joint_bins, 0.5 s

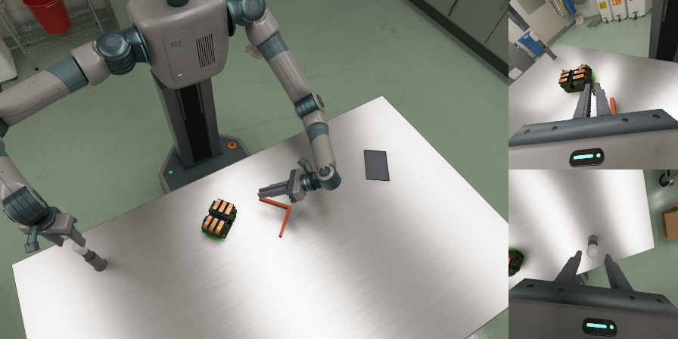R joints 74 83 -72 99 -91 92 46, 488 -600 245, -1 1 -100, -50 -87 0, 56. L joints 41 18 -36 72 97 -98 75, 561 32 107, -44 -75 -50, -72 62 -30, 11. Torso joints 752. Base. Camera 1089 -296 1293, -46 25 -85, 48 88 0

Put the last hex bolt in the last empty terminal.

128 128 128 128 128 128 128 112 118 99 129 112 141 146 183 0 128 128 128 128
